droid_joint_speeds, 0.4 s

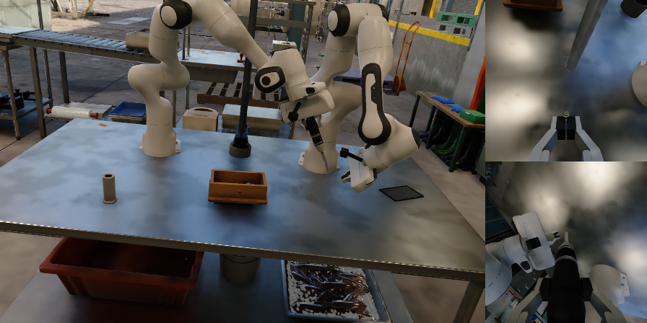R joints 32 18 35 117 -19 20 -67, 333 259 1038, 16 45 -88, -52 -72 -46, 34. L joints 13 9 -35 151 41 62 33, 369 402 861, -24 -65 -72, -97 11 22, 2. Camera 1668 50 1460, -91 -2 -40, -6 99 9

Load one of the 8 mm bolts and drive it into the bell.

[0.00, 0.00, 0.00, 0.00, 0.00, 0.00, 0.00, 0.70, -0.01, 0.01, 0.15, 0.01, 0.17, 0.19, -0.66, 1.00]
